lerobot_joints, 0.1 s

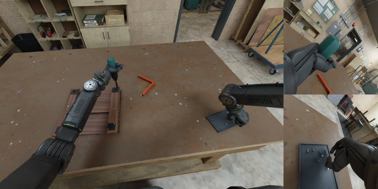R joints 101 65 -143 94 73 -80 155, 391 -506 23, 0 0 -100, -49 -87 0, 4, tips 15 27 91, 15 52 91, 5 36 63, -8 34 56, -18 33 50. L joints 38 9 -26 63 109 -20 2, 699 22 189, 26 -97 2, -96 -26 -8, 0, tips 13 -38 97, 19 -20 92, 6 -34 63, -8 -32 62, -19 -31 60. Torso joints 691. Base. Camera 130 -12 598, 65 -8 -76, -12 -99 0
{"right_j1.pos": 101.4, "right_j2.pos": 64.6, "right_j3.pos": -143.1, "right_j4.pos": 93.7, "right_j5.pos": 72.7, "right_j6.pos": -79.6, "right_j7.pos": 154.8, "right_grip.pos": 5, "right_thumb_x.pos": 14.9, "right_thumb_y.pos": 27.5, "right_thumb_z.pos": 90.6, "right_index_x.pos": 15.4, "right_index_y.pos": 51.8, "right_index_z.pos": 91.4, "right_middle_x.pos": 5.4, "right_middle_y.pos": 36.3, "right_middle_z.pos": 62.6, "right_ring_x.pos": -8.3, "right_ring_y.pos": 33.8, "right_ring_z.pos": 55.7, "right_little_x.pos": -17.8, "right_little_y.pos": 32.7, "right_little_z.pos": 49.8, "left_j1.pos": 37.9, "left_j2.pos": 9.2, "left_j3.pos": -25.5, "left_j4.pos": 63.1, "left_j5.pos": 108.5, "left_j6.pos": -20.3, "left_j7.pos": 2.5, "left_grip.pos": 0, "left_thumb_x.pos": 13.5, "left_thumb_y.pos": -38.4, "left_thumb_z.pos": 97.4, "left_index_x.pos": 18.5, "left_index_y.pos": -19.6, "left_index_z.pos": 92.1, "left_middle_x.pos": 5.8, "left_middle_y.pos": -33.7, "left_middle_z.pos": 62.7, "left_ring_x.pos": -8.3, "left_ring_y.pos": -32.4, "left_ring_z.pos": 61.8, "left_little_x.pos": -18.6, "left_little_y.pos": -31.2, "left_little_z.pos": 60.4, "t1.pos": 691.3, "forward.pos": 0.0, "left.pos": 0.0, "turn_left.pos": 0.0}

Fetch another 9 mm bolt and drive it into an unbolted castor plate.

{"right_j1.pos": 101.4, "right_j2.pos": 64.5, "right_j3.pos": -143.0, "right_j4.pos": 93.6, "right_j5.pos": 72.7, "right_j6.pos": -79.6, "right_j7.pos": 154.8, "right_grip.pos": 4, "right_thumb_x.pos": 14.9, "right_thumb_y.pos": 27.9, "right_thumb_z.pos": 90.6, "right_index_x.pos": 15.3, "right_index_y.pos": 51.3, "right_index_z.pos": 91.3, "right_middle_x.pos": 5.4, "right_middle_y.pos": 36.4, "right_middle_z.pos": 62.0, "right_ring_x.pos": -8.3, "right_ring_y.pos": 33.8, "right_ring_z.pos": 54.9, "right_little_x.pos": -17.3, "right_little_y.pos": 32.7, "right_little_z.pos": 49.0, "left_j1.pos": 37.6, "left_j2.pos": 9.1, "left_j3.pos": -25.3, "left_j4.pos": 62.9, "left_j5.pos": 108.7, "left_j6.pos": -20.5, "left_j7.pos": 2.2, "left_grip.pos": 0, "left_thumb_x.pos": 21.4, "left_thumb_y.pos": -53.8, "left_thumb_z.pos": 90.9, "left_index_x.pos": 21.5, "left_index_y.pos": -3.5, "left_index_z.pos": 75.0, "left_middle_x.pos": 5.8, "left_middle_y.pos": -34.2, "left_middle_z.pos": 59.0, "left_ring_x.pos": -8.7, "left_ring_y.pos": -33.9, "left_ring_z.pos": 55.0, "left_little_x.pos": -18.0, "left_little_y.pos": -33.2, "left_little_z.pos": 50.2, "t1.pos": 691.1, "forward.pos": -0.1, "left.pos": -0.1, "turn_left.pos": 0.0}
